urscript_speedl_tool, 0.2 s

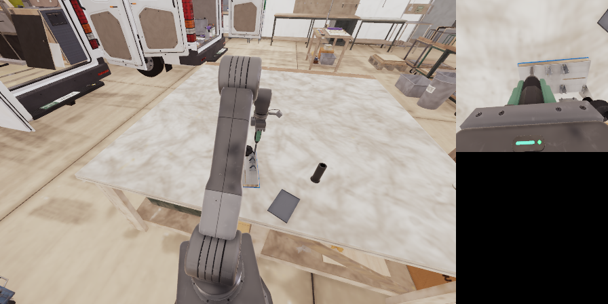R 158 574 736, 0 100 0, -4 0 -100, 32. Base. Camera 736, 0 68 73, 100 0 0

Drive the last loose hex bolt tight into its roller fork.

speedl(in_tool([-0.005, 0.006, 0.005, 0.00, 0.00, 0.00]), a=5)
rq_move(255)
set_base([0.000, 0.000, 0.00])
